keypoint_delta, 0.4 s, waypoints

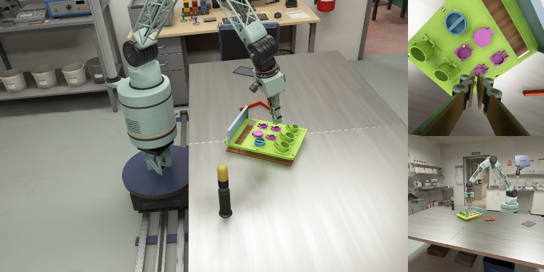R 241 839 1303, 20 97 11, -29 -5 95, 6. Base. Camera 1708, -5 57 82, 100 9 0

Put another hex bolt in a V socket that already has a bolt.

R507498507484503486499504477 B500500500
